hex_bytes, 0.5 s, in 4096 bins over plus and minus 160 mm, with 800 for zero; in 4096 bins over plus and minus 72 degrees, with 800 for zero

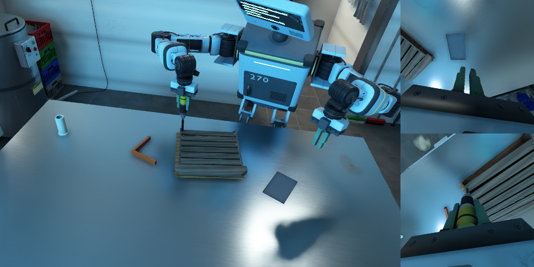R -22 750 1128, 0 100 0, 93 0 -36, 32. L 477 669 814, -11 99 -9, 63 0 -78, 11. Base. Camera 937, 5 63 78, 100 -7 0

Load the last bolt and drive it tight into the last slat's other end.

7BB819801800800800DDF800800800800800800E5D800800800
